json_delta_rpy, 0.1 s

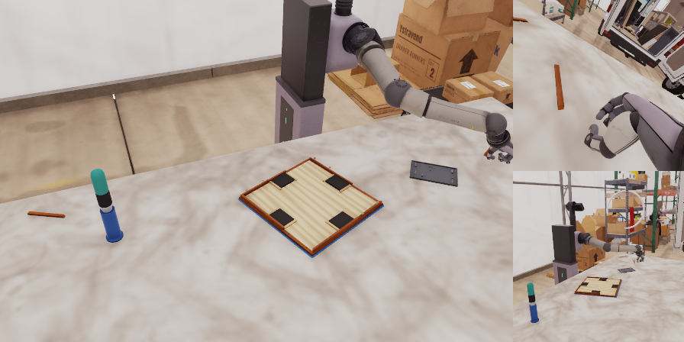R 317 -636 27, 2 26 -96, 93 -36 -8, 4, tips 15 27 91, 15 52 91, 6 37 62, -8 34 55. Base. Camera -847 -1488 914, 27 74 -61, 94 -35 0

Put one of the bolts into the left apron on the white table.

{"arm": {"position": {"x": -0.4, "y": -0.5, "z": 0.3}, "rotation": {"roll": 0.1, "pitch": 0.1, "yaw": 0.0}}, "base": {"forward": -14.9, "left": 1.1, "turn_left": -0.1}}
